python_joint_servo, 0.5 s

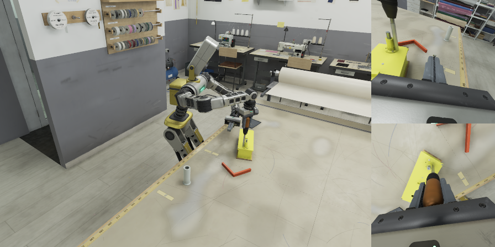R joints 109 44 -98 87 -77 96 -98, 490 -236 244, 0 0 -100, -64 -77 0, 33. L joints 53 25 -79 103 -73 21 -51, 370 -144 139, 0 -98 -21, -100 0 0, 2. Torso joints 357. Base. Camera 639 -1623 982, -33 81 -48, 93 38 1
right.servo_j([1.896, 0.771, -1.714, 1.517, -1.339, 1.671, -1.707])
right.gripper.move(0.033)
left.servo_j([0.932, 0.440, -1.383, 1.790, -1.281, 0.366, -0.897])
left.gripper.move(0.002)
torso.move(0.357)
base.move(0.000, 0.000, 0.000)

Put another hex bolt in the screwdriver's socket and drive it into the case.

right.servo_j([1.995, 0.771, -1.649, 1.588, -1.256, 1.783, -1.608])
right.gripper.move(0.000)
left.servo_j([0.934, 0.442, -1.385, 1.794, -1.283, 0.364, -0.893])
left.gripper.move(0.000)
